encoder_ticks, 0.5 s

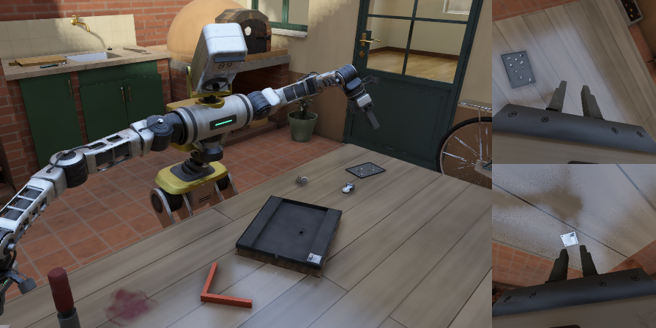R joints 60 85 -67 38 -102 84 88, 233 -781 60, -18 -18 -97, 71 -70 0, 23. L joints 146 83 -120 115 -104 92 77, 428 445 274, 49 29 -82, 72 -67 20, 29. Torso joints 310. Base. Camera 1088 -811 748, -66 62 -43, 68 73 1
2735,3019,1291,2484,892,3003,3055,23,3705,2990,678,3352,861,3096,2926,29,310,0,0,2048

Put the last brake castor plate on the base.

2719,3014,1285,2481,906,2983,3050,23,3705,2989,678,3351,861,3096,2927,29,310,0,0,2048
